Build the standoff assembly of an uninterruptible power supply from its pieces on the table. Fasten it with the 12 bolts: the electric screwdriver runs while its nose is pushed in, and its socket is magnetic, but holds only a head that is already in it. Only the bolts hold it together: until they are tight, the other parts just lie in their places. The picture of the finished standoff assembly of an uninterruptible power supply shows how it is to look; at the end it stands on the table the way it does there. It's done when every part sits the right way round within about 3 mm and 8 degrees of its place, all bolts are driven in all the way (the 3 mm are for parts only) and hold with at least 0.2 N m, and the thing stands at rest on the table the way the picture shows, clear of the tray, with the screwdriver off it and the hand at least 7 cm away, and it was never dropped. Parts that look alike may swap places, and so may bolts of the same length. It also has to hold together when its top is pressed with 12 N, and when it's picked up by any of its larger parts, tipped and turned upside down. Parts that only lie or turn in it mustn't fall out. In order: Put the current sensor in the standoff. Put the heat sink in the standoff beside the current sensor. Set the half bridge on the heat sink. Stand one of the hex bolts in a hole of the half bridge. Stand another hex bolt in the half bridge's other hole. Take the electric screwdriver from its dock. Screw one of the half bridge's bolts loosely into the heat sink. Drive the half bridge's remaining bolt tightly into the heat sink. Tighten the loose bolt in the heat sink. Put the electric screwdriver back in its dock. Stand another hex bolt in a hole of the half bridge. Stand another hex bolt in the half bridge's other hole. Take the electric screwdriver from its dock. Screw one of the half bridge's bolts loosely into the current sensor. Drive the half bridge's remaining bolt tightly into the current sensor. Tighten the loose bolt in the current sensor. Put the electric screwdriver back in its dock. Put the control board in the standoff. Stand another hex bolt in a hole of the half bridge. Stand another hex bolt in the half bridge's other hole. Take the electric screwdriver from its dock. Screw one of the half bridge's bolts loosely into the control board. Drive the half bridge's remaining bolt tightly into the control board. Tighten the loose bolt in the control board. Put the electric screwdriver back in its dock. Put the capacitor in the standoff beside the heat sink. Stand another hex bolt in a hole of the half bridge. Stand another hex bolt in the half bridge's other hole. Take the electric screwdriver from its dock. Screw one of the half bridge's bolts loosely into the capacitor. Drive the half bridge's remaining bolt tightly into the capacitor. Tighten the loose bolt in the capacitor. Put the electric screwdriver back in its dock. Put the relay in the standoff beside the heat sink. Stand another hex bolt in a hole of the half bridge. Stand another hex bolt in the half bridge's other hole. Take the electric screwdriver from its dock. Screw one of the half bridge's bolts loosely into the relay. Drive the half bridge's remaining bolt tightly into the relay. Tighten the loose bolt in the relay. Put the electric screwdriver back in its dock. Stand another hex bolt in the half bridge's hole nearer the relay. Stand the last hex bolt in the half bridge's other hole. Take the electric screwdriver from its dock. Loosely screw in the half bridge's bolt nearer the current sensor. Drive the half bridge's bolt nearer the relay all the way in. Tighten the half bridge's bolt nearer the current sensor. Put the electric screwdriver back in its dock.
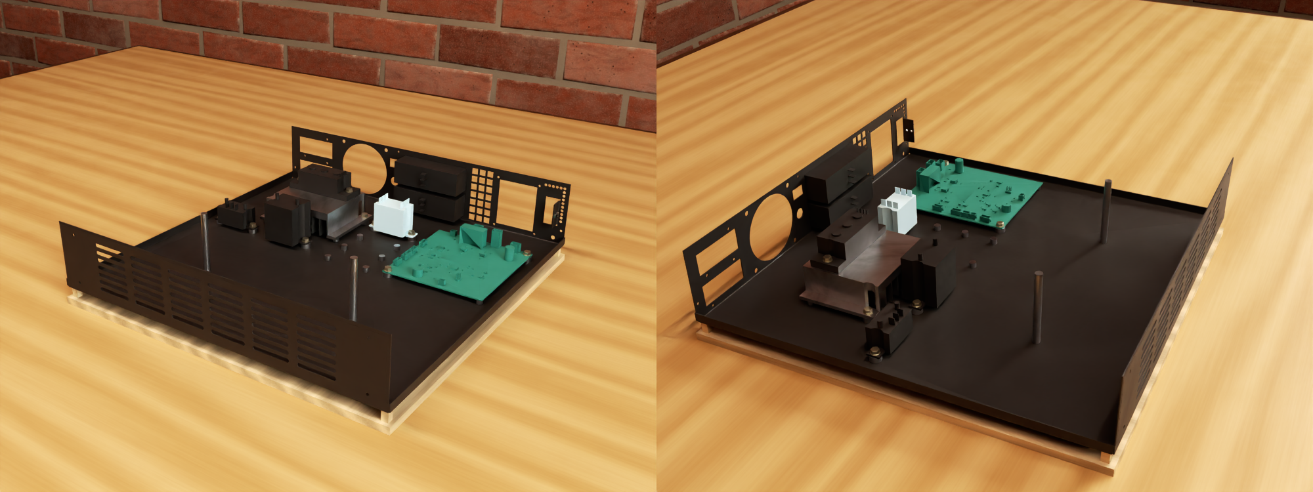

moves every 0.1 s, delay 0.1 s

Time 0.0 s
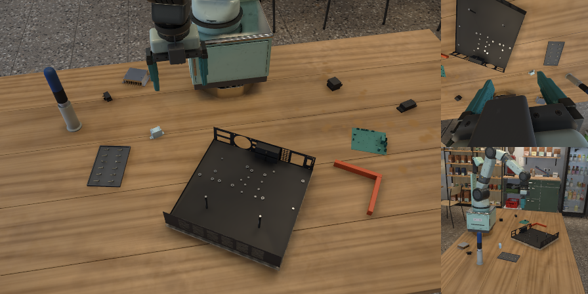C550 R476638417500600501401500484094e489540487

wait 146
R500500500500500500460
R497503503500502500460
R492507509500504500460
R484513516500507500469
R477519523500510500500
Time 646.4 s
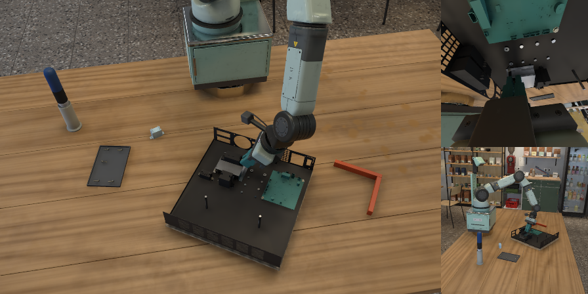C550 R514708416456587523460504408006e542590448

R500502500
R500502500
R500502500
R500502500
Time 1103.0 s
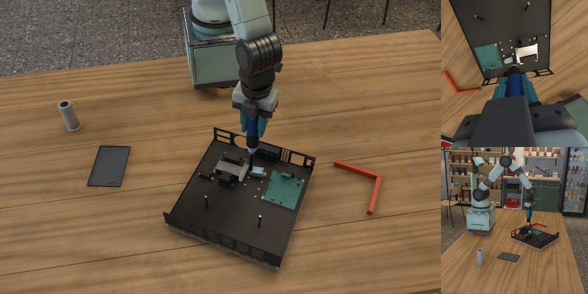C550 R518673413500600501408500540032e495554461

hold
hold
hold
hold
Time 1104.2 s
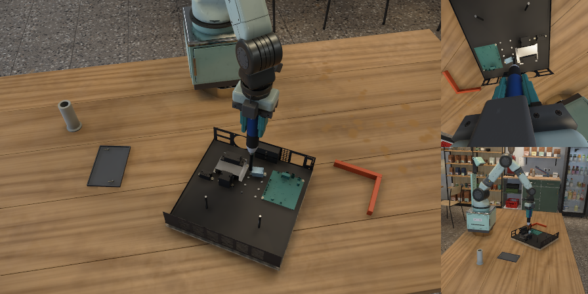C550 R518673413500600501408499540032e495554461

hold
hold
hold
hold
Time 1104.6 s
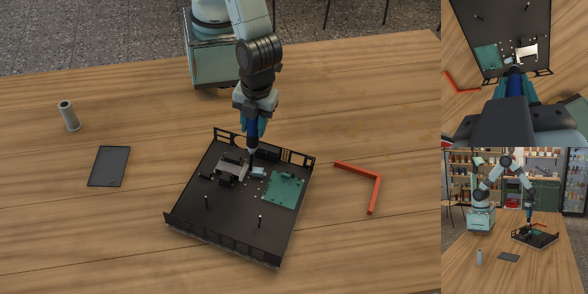C550 R518673413500600501408499540032e495554461

hold
hold
hold
hold
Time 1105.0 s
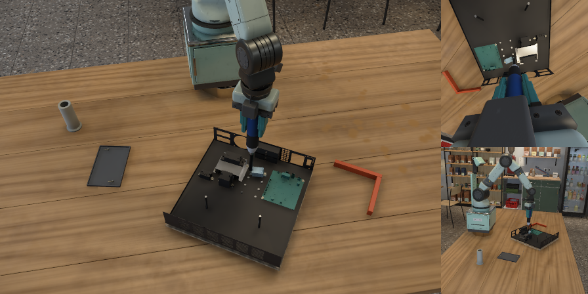C550 R518673413500600501408499540032e495554461

hold
hold
hold
hold
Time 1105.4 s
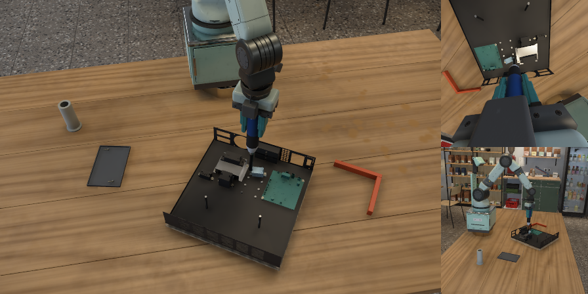C550 R518673413500600501408499540032e495554461

hold
hold
hold
hold
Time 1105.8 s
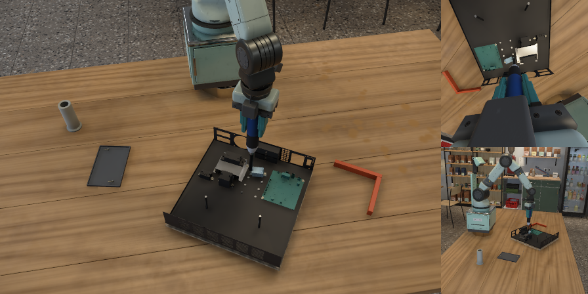C550 R518673413500600501408499540032e495554461

hold
hold
hold
hold
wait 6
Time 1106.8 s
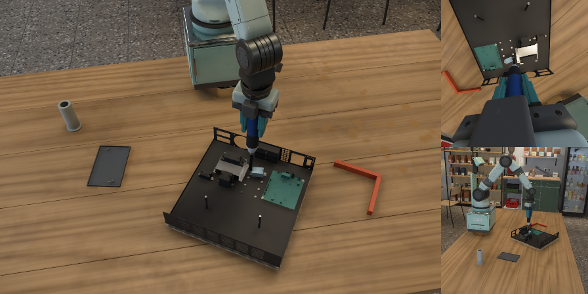C550 R518673413500600501408499540032e495554461

hold
hold
hold
hold
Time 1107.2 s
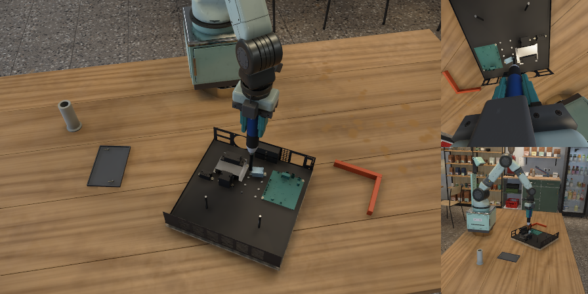C550 R518673413500600501408499540032e495554461

hold
hold
hold
hold
